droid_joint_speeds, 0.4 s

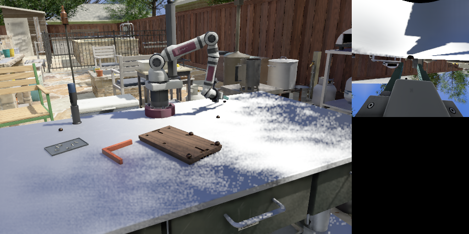R joints -65 63 127 98 89 -35, -15 428 34, -52 78 -35, -83 -55 0, 38. Camera 1343 -471 444, -88 37 -31, 40 92 -3

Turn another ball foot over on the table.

[-0.05, 0.16, -0.14, 0.04, 0.02, -0.01, 0.59]
